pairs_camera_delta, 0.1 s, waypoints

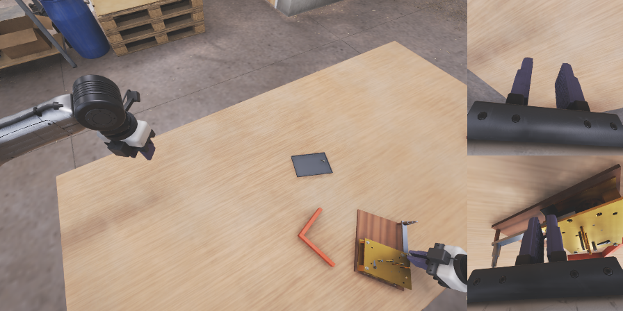R 555 314 552, -21 29 93, -66 67 -35, 8. L -240 -12 480, -1 47 89, 99 14 -7, 32. Base. Head 2 62. Camera 693, 0 -47 -88

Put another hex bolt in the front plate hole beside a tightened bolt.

R: position x=+0 y=+0 z=+0 rotation rx=-0.1 ry=-0.1 rz=+0.4 grip=+6 | L: position x=+0 y=+0 z=+0 rotation rx=+0.0 ry=+0.1 rz=+0.3 | base forward=+0 left=+0 turn_left=+0.0 | head pan=-0.1 tilt=-0.1
